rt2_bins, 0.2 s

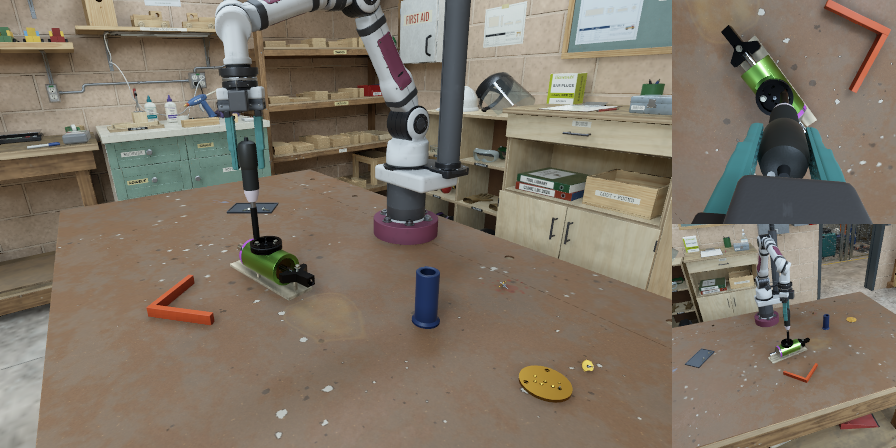R 422 24 254, 0 0 -100, 87 -50 0, 37. Camera 679 774 408, -48 -80 -35, -85 52 -3

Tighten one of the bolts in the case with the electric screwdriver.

0 128 128 128 128 128 128 168
